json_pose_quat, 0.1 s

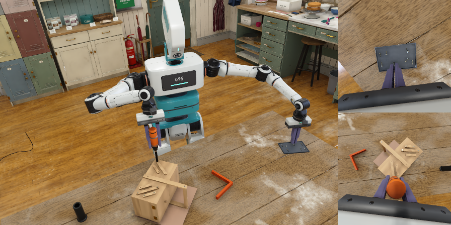R 469 -226 1034, 26 -1 -97, -5 -100 0, 37. L 429 613 790, 0 0 -100, -18 -98 0, 5. Base. Camera 1455 -338 1854, -82 16 -55, 25 97 -8
{"right": {"position": [0.469, -0.226, 1.034], "rotation": [0.003, 0.991, -0.026, 0.130], "gripper": 0.037}, "left": {"position": [0.429, 0.613, 0.790], "rotation": [0.001, -0.996, 0.092, 0.001], "gripper": 0.005}, "base": [0.000, 0.000, 0.000]}

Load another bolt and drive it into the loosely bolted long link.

{"right": {"position": [0.469, -0.226, 1.031], "rotation": [0.002, 0.991, -0.026, 0.128], "gripper": 0.000}, "left": {"position": [0.427, 0.614, 0.784], "rotation": [0.001, -0.996, 0.091, 0.001], "gripper": 0.007}}
